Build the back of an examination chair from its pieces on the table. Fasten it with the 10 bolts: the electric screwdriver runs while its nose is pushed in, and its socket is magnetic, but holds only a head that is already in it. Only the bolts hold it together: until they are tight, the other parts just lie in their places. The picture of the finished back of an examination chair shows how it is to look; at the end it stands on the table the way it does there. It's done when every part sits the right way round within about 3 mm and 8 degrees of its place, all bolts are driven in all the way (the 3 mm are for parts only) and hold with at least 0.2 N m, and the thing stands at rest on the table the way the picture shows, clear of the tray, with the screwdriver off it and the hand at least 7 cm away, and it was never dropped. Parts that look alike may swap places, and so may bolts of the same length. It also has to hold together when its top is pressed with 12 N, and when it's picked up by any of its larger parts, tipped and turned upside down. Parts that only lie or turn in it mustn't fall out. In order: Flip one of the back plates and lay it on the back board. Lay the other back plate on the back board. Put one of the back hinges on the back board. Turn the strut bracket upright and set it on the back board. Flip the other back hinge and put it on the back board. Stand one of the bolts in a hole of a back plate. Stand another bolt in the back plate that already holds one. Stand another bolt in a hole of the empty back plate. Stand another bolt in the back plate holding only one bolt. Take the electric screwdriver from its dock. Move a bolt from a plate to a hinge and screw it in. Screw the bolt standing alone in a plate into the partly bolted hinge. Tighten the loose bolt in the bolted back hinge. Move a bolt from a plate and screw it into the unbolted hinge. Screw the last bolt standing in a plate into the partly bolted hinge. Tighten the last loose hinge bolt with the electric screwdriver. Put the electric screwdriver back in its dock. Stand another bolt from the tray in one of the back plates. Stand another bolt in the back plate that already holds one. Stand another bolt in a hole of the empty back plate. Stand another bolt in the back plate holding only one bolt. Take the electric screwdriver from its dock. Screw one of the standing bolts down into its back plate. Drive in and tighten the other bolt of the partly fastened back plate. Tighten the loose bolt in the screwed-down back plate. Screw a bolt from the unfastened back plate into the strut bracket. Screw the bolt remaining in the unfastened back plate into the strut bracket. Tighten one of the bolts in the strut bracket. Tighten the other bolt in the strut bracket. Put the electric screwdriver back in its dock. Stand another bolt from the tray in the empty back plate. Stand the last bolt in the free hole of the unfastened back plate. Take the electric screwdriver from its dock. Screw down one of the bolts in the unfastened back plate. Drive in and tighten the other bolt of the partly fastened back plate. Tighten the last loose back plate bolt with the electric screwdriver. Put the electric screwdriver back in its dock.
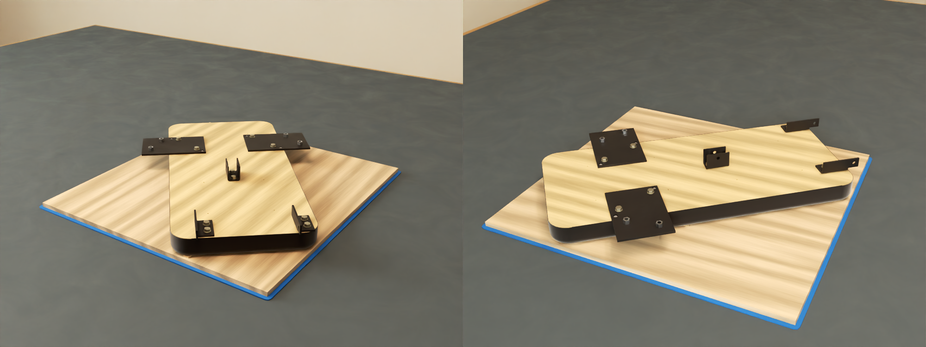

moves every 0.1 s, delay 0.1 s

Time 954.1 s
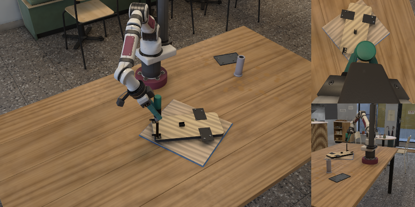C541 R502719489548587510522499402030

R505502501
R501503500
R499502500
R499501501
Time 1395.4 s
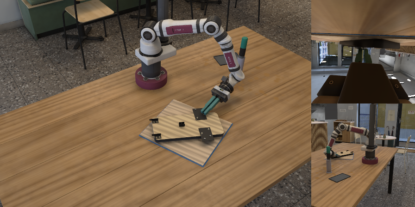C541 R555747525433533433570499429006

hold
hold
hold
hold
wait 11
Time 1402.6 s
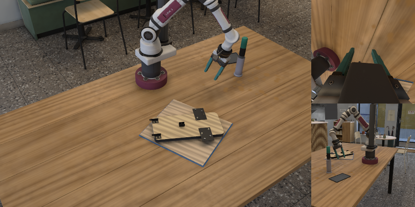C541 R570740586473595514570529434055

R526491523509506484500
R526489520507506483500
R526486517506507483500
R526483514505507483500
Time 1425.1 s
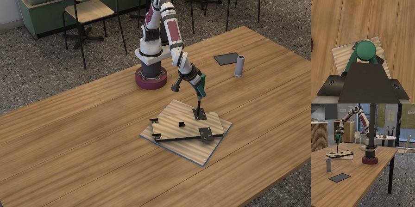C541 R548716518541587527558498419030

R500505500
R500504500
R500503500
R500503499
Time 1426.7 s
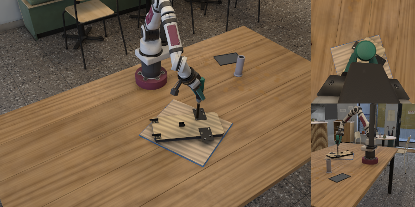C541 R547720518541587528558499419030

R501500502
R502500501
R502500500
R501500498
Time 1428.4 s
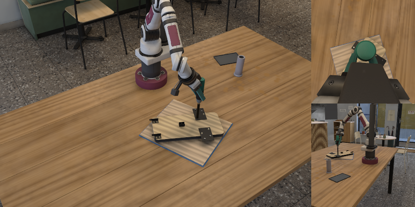C541 R547721518541587528558499419030

hold
hold
hold
hold
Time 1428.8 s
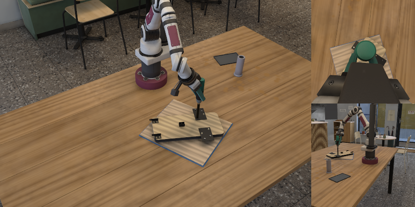C541 R547721518541587528558499419030

hold
R501503500
hold
hold
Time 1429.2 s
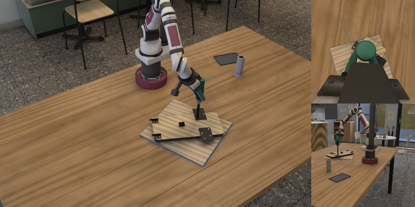C541 R548721518540587528558499419030

R500503500
hold
hold
R500503500
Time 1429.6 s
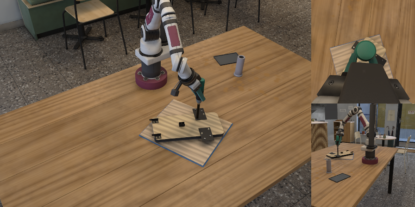C541 R547721518541587528558499419030

hold
hold
hold
hold
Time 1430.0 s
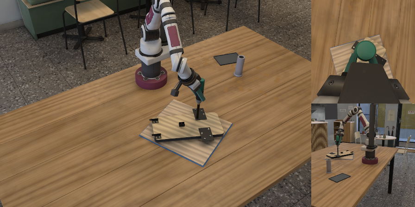C541 R547721518541587528558499419030

hold
hold
hold
hold
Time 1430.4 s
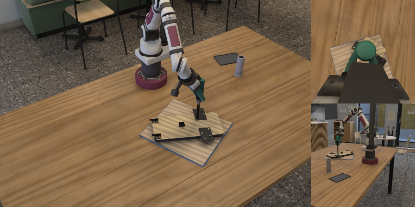C541 R547721518541587528558499419030

hold
hold
hold
hold
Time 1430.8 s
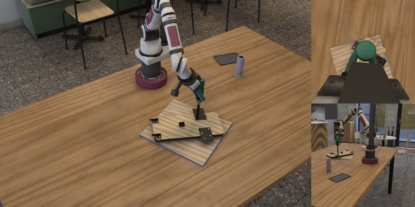C541 R547721518541587528558499419030

hold
hold
hold
hold
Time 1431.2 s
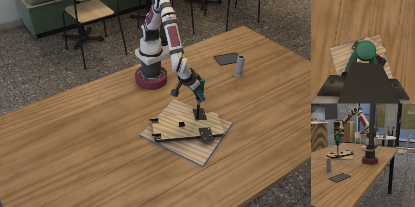C541 R547721518541587528558499419030

hold
hold
hold
hold
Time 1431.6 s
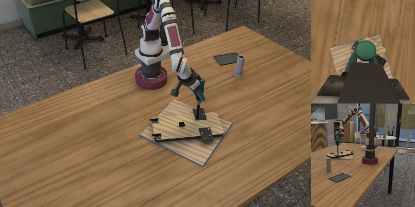C541 R547721518541587528558499419030

hold
hold
hold
hold
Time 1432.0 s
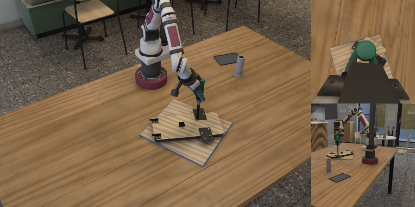C541 R547721518541587528558499419030

hold
hold
hold
hold
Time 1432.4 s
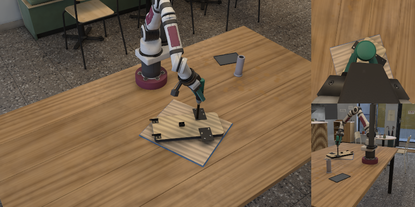C541 R547721518541587528558499419030

hold
hold
hold
hold
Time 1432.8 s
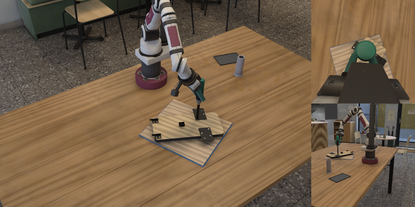C541 R547721518541587528558499419030

hold
hold
hold
hold
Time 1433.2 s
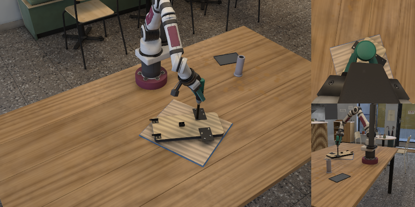C541 R547721518541587528558499419030

hold
hold
hold
hold
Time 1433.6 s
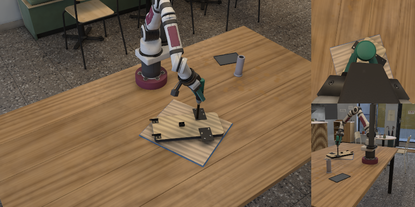C541 R547721518541587528558499419030

hold
hold
hold
hold
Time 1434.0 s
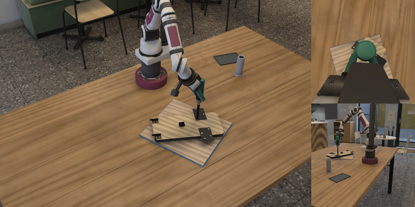C541 R547721518541587528558499419030

hold
hold
hold
hold
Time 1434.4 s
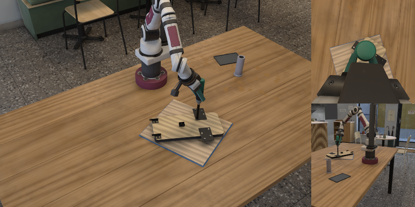C541 R547721518541587528558499419030

hold
hold
hold
hold
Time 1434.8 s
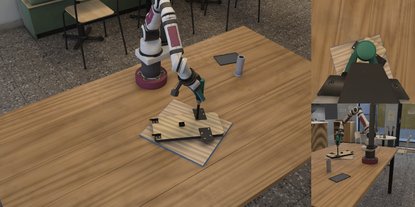C541 R547721518541587528558499419030

hold
hold
hold
hold
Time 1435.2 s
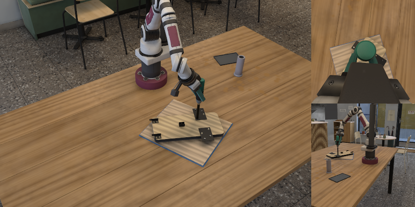C541 R547721518541587528558499419030

hold
hold
hold
hold
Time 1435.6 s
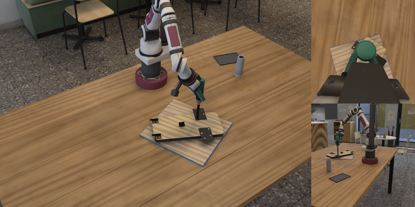C541 R547721518541587528558499419030

hold
hold
hold
hold
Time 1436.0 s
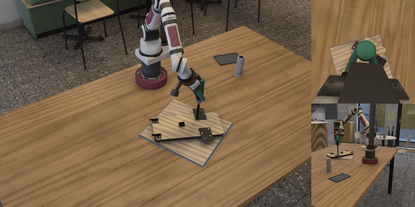C541 R547721518541587528558499419030

hold
R500501500
R499498500
R500495501
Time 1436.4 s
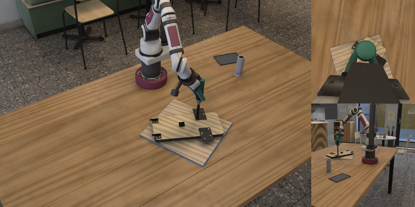C541 R547721518541587528558499419030

R504493503
R509490506
R512493510
R514497512
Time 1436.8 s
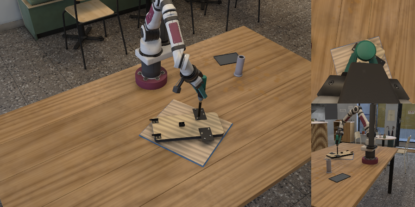C541 R549719520541587527558498419030

R513500510
R510501507
R505502504
R503502502
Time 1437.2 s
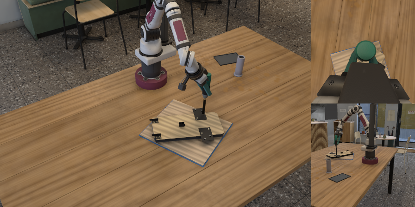C541 R555719524541587528558498419030

R500502501
R499502500
R499501500
R500500501
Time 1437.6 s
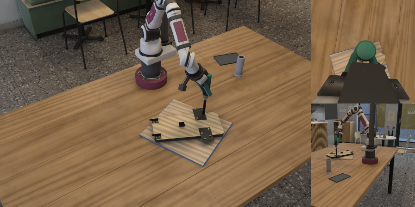C541 R555720525541587528558498419030

R501500501
R502500501
R501499499
R500500498
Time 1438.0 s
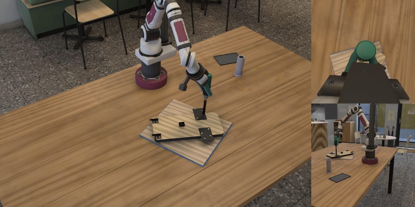C541 R556720525540587527558498419030

R499500498
R499500499
R499500500
R499500501
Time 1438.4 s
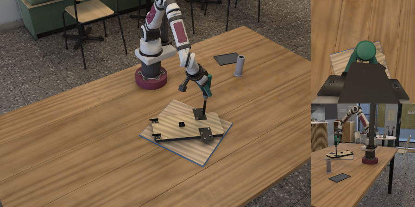C541 R555720524541587528558499419030

hold
R500499501
R500500500
R500500499
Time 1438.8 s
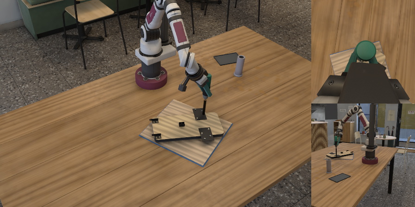C541 R555720525541587527558498419030

hold
hold
hold
hold
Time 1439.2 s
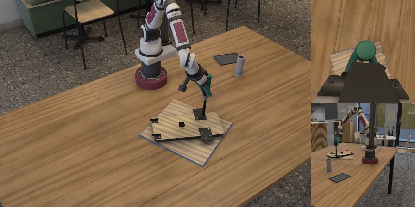C541 R555720525541587528558499419030

hold
hold
hold
hold
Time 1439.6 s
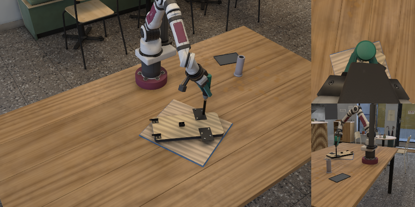C541 R555720525541587528558499419030

R500501499
R500502499
R500504500
R500505500
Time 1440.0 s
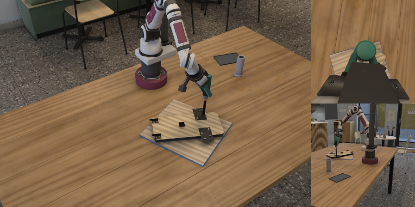C541 R555721524541587528558499419030

hold
hold
hold
R501503500
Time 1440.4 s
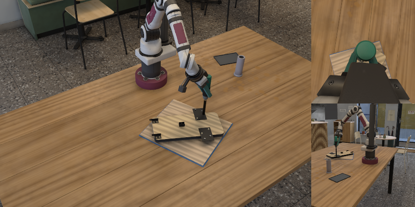C541 R555721524541587528558499419030

hold
R500503500
hold
R500503500
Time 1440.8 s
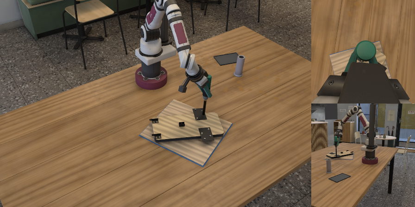C541 R555721524541587528558499419030

hold
hold
hold
hold
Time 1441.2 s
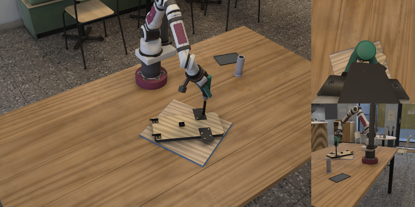C541 R555721524541587528558499419030

hold
hold
hold
hold
